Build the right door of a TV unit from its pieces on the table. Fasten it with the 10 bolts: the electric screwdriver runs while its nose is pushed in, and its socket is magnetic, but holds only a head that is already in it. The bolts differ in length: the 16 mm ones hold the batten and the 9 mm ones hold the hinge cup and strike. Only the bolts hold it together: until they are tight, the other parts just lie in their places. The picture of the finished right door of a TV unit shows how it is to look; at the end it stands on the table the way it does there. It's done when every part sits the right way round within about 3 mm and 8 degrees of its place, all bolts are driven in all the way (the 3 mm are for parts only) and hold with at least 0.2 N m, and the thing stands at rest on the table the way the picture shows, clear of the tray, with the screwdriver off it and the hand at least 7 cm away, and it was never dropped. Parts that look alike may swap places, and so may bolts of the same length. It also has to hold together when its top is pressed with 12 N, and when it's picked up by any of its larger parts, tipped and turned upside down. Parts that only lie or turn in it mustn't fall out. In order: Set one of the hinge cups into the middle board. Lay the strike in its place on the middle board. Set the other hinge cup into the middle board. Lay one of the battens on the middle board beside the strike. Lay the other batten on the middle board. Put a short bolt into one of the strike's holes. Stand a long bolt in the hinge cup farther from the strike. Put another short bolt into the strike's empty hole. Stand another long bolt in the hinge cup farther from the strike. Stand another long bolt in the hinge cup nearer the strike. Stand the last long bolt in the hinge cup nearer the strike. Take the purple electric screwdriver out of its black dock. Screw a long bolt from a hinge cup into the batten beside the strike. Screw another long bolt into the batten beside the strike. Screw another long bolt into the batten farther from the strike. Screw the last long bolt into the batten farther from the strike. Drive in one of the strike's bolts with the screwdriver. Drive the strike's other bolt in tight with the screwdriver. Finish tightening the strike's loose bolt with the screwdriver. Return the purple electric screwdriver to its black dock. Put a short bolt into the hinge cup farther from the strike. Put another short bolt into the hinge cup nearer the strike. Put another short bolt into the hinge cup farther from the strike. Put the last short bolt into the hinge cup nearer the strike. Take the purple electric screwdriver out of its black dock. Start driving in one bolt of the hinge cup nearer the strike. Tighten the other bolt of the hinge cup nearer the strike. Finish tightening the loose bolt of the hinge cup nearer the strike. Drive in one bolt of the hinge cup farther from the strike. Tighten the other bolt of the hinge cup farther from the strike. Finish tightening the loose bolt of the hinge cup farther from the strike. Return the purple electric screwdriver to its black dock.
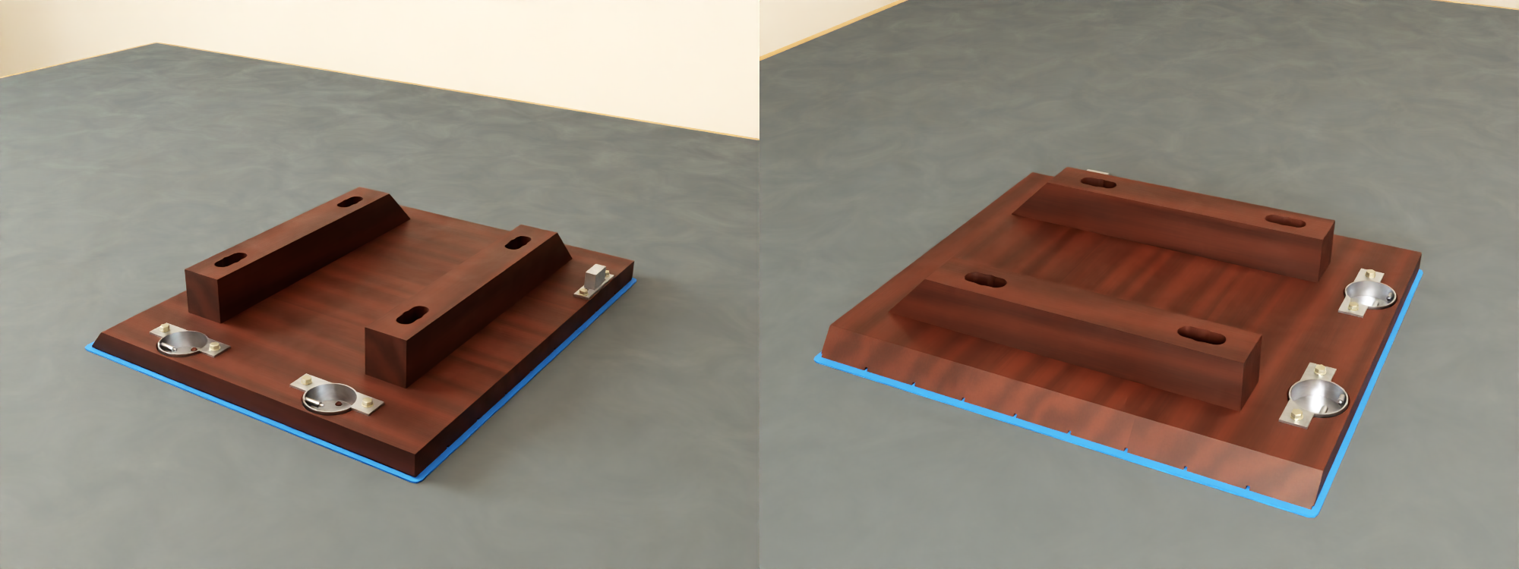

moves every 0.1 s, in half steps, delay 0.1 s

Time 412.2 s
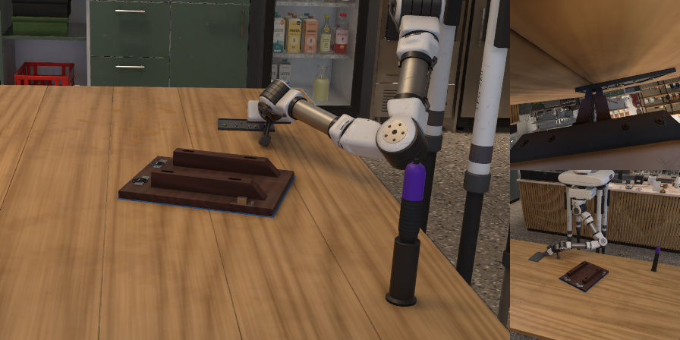C519 R513648784491551585401500489006e581625670

R469474449478504498500
R457482431470506497500
R448490421464508497500
R448494417462508497500
R450494417462508497500e441430477
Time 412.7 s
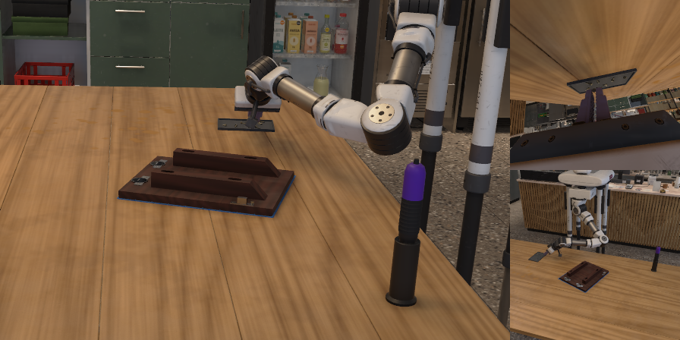C519 R504643770495568573400500494006e570614664

R448494417462508499500
R444494415462508499500
R444494415462506501500
R448494417462506501500
R452494419462508501500
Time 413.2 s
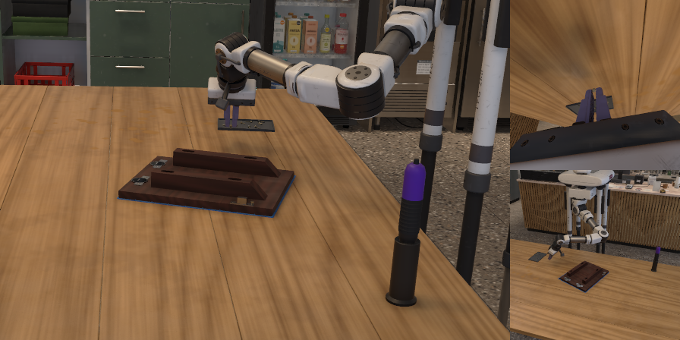C519 R490641748500589546400500501006e555595659

R452496417460508501500
R450496415460508503500
R448498415462508503500
R448496417462508503500e466454513
R448496419462508503500
